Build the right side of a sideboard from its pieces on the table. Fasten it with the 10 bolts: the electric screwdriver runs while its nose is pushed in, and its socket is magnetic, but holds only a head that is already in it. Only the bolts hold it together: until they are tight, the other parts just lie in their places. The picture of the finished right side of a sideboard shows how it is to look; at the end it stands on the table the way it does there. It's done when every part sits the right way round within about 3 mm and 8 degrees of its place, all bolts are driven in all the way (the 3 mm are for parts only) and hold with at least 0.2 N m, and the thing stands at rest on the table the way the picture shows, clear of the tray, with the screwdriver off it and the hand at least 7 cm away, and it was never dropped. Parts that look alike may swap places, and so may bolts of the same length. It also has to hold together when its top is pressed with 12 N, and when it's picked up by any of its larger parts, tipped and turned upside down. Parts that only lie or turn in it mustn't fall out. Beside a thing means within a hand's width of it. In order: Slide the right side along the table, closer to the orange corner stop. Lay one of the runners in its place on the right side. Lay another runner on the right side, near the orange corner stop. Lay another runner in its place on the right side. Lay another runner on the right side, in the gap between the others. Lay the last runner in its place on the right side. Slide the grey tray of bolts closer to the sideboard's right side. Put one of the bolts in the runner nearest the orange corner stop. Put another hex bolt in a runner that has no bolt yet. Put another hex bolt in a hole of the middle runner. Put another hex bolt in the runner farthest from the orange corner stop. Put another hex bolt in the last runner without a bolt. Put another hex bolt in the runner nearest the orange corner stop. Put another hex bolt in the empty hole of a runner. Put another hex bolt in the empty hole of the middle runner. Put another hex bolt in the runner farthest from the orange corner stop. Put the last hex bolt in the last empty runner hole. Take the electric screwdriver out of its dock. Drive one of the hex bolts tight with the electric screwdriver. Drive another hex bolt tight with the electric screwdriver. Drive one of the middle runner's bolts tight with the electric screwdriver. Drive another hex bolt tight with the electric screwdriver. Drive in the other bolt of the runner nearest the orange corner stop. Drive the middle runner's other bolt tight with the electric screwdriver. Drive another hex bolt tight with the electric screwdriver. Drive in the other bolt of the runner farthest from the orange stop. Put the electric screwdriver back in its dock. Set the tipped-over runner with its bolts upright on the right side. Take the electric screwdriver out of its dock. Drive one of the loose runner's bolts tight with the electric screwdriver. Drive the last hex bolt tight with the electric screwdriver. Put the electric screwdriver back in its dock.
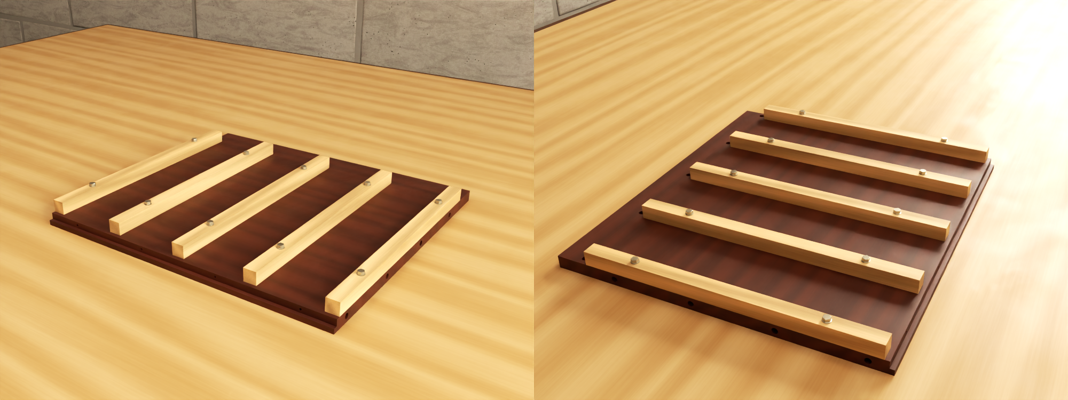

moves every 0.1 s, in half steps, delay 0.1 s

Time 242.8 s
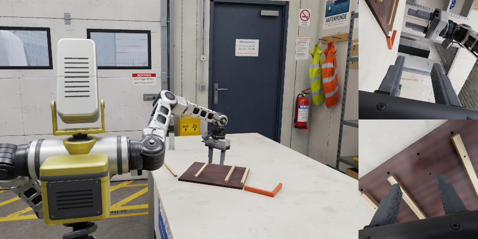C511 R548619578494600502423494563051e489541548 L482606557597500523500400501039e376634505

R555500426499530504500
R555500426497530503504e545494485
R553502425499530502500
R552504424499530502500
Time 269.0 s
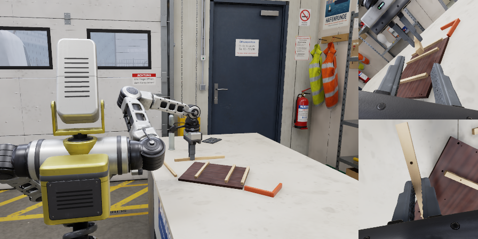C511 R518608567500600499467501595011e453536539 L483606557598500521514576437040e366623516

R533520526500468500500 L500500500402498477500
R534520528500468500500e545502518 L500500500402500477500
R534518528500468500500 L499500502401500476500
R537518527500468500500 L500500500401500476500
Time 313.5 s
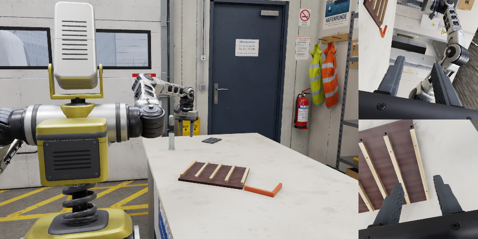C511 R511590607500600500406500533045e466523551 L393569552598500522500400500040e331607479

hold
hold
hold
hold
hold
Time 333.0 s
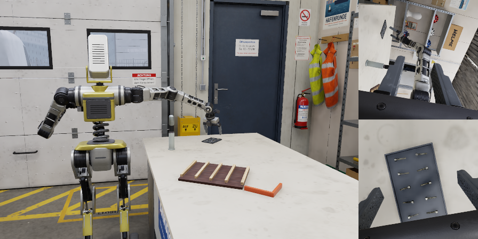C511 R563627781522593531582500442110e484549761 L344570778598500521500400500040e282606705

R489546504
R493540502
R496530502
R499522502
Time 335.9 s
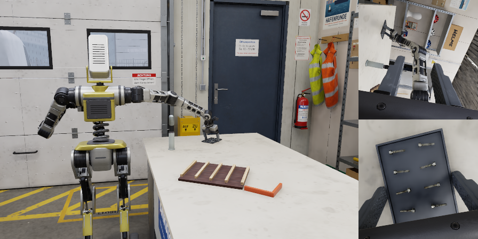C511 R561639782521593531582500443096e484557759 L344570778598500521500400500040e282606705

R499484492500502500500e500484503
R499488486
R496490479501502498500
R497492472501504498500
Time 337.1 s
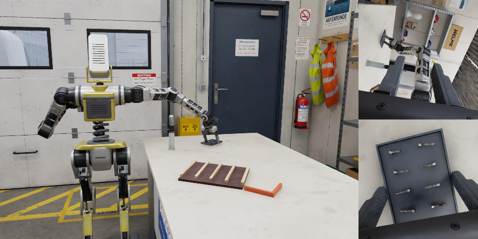C511 R559638759524593529577500436096e485550759 L344570778598500521500400500040e282606704

R493496435500508500500 Le497506503
R495494437500508500500e514492486
R493494435498508499500
R492490437500506500500
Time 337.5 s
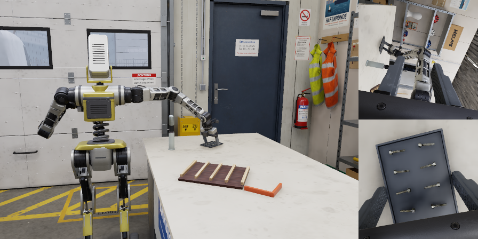C511 R557638745525593527573500431096e488548756 L344570778598500521500400500040e282606705

R492494434500508500500
R492494437500508500500
R491494438500508500500
R494494438501508498500
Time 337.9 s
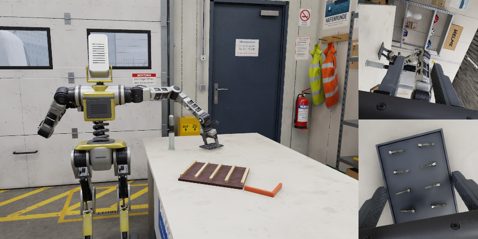C511 R556637731527593526569500427096e491548753 L344569778598500521500400500040e282606705

R493494435500508500500
R493494435500508500500
R493494435498508499500
R493494435498506499500
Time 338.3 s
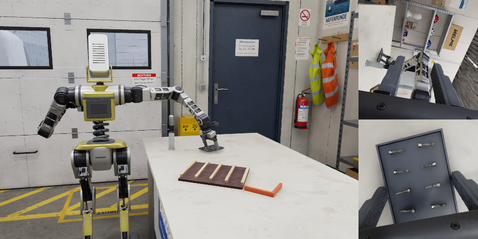C511 R554637717529593524564500423096e495548747 L344570778598500521500400500040e282606705

R493494435500506500500
R492494434500508500500
R490494436500508500500
R490494436501508498500
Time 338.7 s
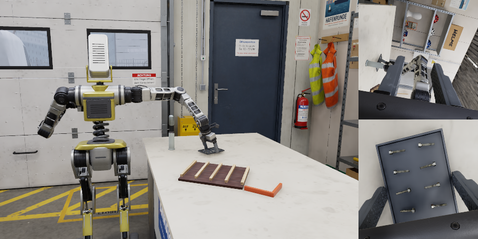C511 R553637703530593522560500420096e499548740 L344569778598500521500400500040e282606705

R493494435501508498500
R494496438500508500500
R494494444498506499500
R493494451498506499500
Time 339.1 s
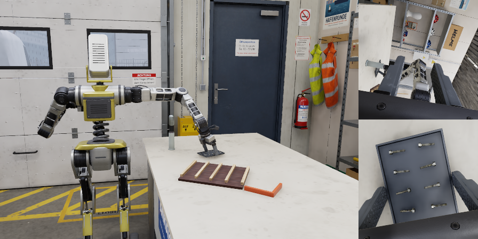C511 R551637689531593521555500416096e502549730 L344569778598500521500400500040e282606705

R494494457500506500500
R496494463
R496492471500504500500
R496492479
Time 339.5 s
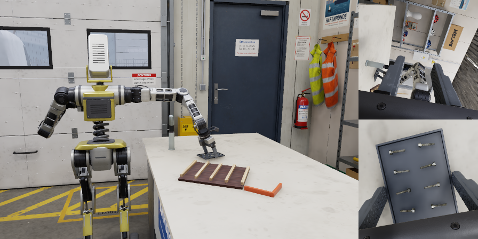C511 R550638679532593519552500415096e504549723 L344569778598500521500400500040e282606705

R497494485
R498496490
R500500497
R500502500
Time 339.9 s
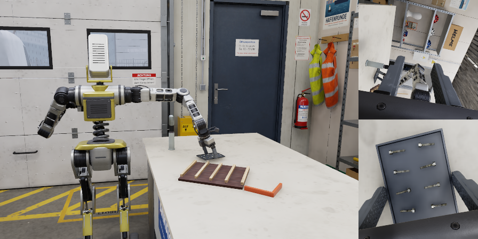C511 R550638675532593519551500414096e505549721 L344569778598500521500400500040e282606705

R498502499
R498502499
R499502502
R499500502
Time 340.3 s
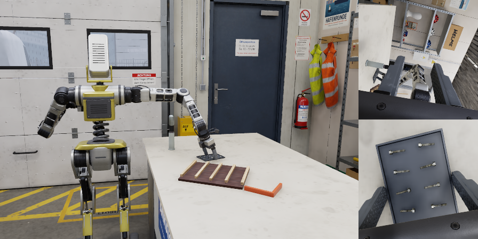C511 R550639675532593519551500414096e505549720 L344569778598500521500400500040e282606705

R499498502500500500514
R500502500
hold
hold
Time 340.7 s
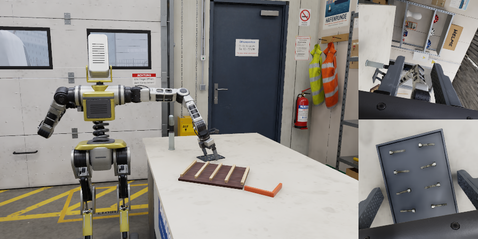C511 R550640675533593519551500414110e505549719 L344570778598500521500400500040e282606705

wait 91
R499500502
R499494502
R500484500
R501472498
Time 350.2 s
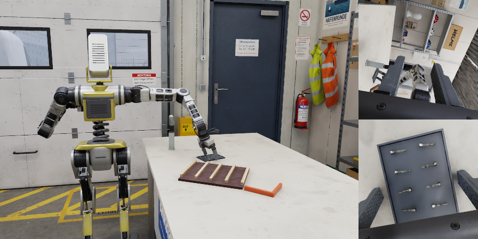C511 R550639676532593519551500414110e505549720 L344570778598500521500400500040e282606705

R500460500
R500446500
R498434499
R500424500
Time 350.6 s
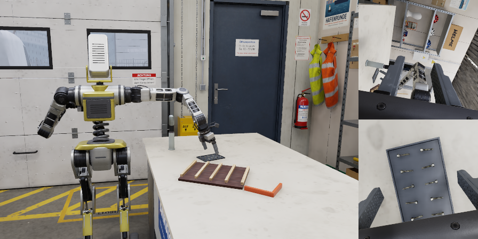C511 R550628676532593519551500414110e504549725 L344570778598500521500400500040e282606705

R500422500
R500428500
R500440500
R500460500
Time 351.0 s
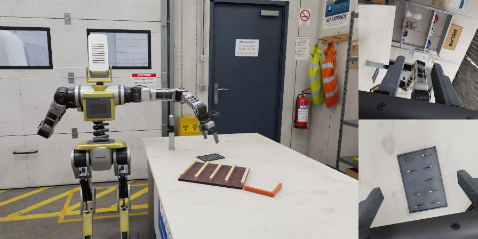C511 R550612676532593519550500414110e503549730 L344570778598500521500400500040e282606705

R502476501
hold
hold
hold
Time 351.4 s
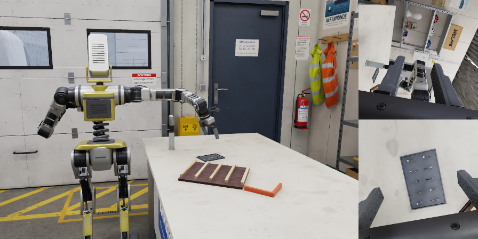C511 R550607676532593519551500414110e502549731 L344570778598500521500400500040e282606705

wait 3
B494500500
B485500500
B474500501
B464500501
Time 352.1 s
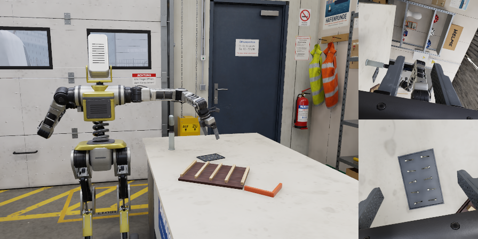C511 R550607673532593519551500414110e503549728 L344570775598500521500400500040e283606702

B455500501
B448500501
B442500501
R500500500 B438500501
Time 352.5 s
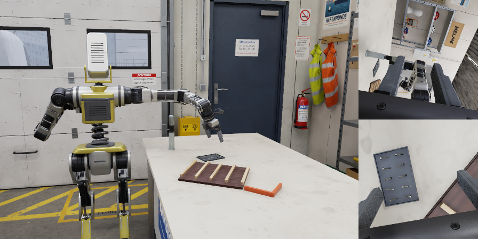C511 R554607655532593519551500414110e507549710 L348570756598500521500400500040e287606683

B435500501
L498500499 B435500501
B436500501
B439500501
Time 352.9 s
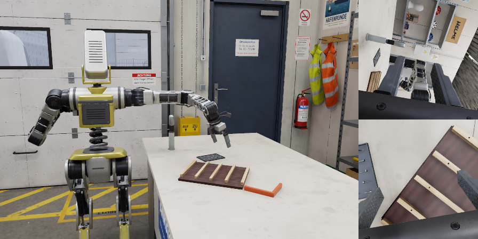C511 R561607627532593519551500414110e513549682 L354569728598500521500400500040e293606654

B444500501
B450500501
B457500501
B466500501
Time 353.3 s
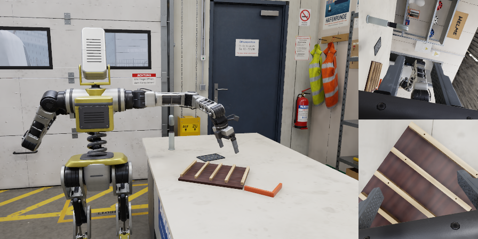C511 R566607603532593519551500414110e518549658 L359569703598500522500400500040e298606629

B476500500
R500500500 L502502504 B487500500
hold
hold
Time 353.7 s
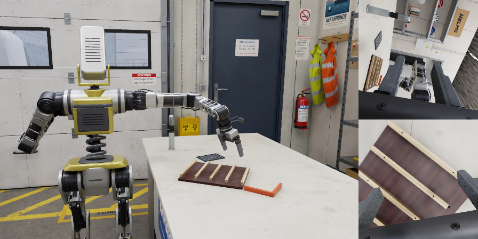C511 R569607592532593519552500414110e521549646 L362569692598500522500400500040e301606618

L499500502
hold
hold
hold
